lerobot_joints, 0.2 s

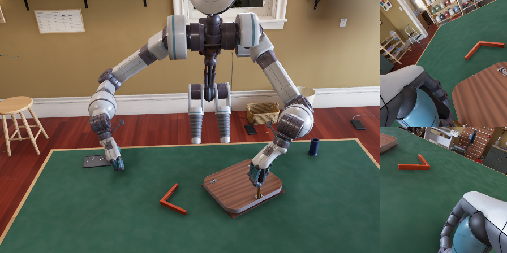R joints 4 55 11 107 70 -54 -4, 541 -487 771, -7 22 -97, 98 19 -3, 0, tips 24 49 133, 28 64 135, 9 55 83. L joints 67 28 -31 87 60 -79 -25, 812 143 907, 0 0 -100, -59 81 0, 22, tips 25 -37 153, 34 -79 154, 8 -79 155. Torso joints 475. Base. Camera 1793 -144 1795, -85 0 -53, 2 100 -3
{"right_j1.pos": 3.9, "right_j2.pos": 54.9, "right_j3.pos": 11.1, "right_j4.pos": 107.0, "right_j5.pos": 70.5, "right_j6.pos": -54.4, "right_j7.pos": -4.0, "right_grip.pos": 0, "right_thumb_x.pos": 24.1, "right_thumb_y.pos": 48.7, "right_thumb_z.pos": 132.9, "right_index_x.pos": 27.9, "right_index_y.pos": 64.3, "right_index_z.pos": 135.0, "right_middle_x.pos": 8.8, "right_middle_y.pos": 54.8, "right_middle_z.pos": 83.2, "left_j1.pos": 66.9, "left_j2.pos": 28.3, "left_j3.pos": -31.4, "left_j4.pos": 87.3, "left_j5.pos": 60.2, "left_j6.pos": -78.5, "left_j7.pos": -24.5, "left_grip.pos": 19, "left_thumb_x.pos": 25.5, "left_thumb_y.pos": -36.7, "left_thumb_z.pos": 153.0, "left_index_x.pos": 34.3, "left_index_y.pos": -79.3, "left_index_z.pos": 154.3, "left_middle_x.pos": 8.5, "left_middle_y.pos": -79.0, "left_middle_z.pos": 154.5, "t1.pos": 474.7, "forward.pos": 0.0, "left.pos": 0.0, "turn_left.pos": 0.0}

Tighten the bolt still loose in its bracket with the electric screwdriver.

{"right_j1.pos": 3.8, "right_j2.pos": 54.9, "right_j3.pos": 11.2, "right_j4.pos": 107.0, "right_j5.pos": 70.5, "right_j6.pos": -54.3, "right_j7.pos": -4.0, "right_grip.pos": 0, "right_thumb_x.pos": 24.4, "right_thumb_y.pos": 50.8, "right_thumb_z.pos": 132.0, "right_index_x.pos": 27.9, "right_index_y.pos": 61.7, "right_index_z.pos": 133.8, "right_middle_x.pos": 8.8, "right_middle_y.pos": 54.8, "right_middle_z.pos": 83.1, "left_j1.pos": 67.8, "left_j2.pos": 28.4, "left_j3.pos": -31.1, "left_j4.pos": 88.0, "left_j5.pos": 60.6, "left_j6.pos": -79.7, "left_j7.pos": -23.8, "left_grip.pos": 6, "left_thumb_x.pos": 24.6, "left_thumb_y.pos": -63.2, "left_thumb_z.pos": 143.9, "left_index_x.pos": 31.7, "left_index_y.pos": -66.8, "left_index_z.pos": 150.9, "left_middle_x.pos": 8.4, "left_middle_y.pos": -66.0, "left_middle_z.pos": 148.7, "t1.pos": 475.2, "forward.pos": 0.0, "left.pos": 0.1, "turn_left.pos": 0.0}
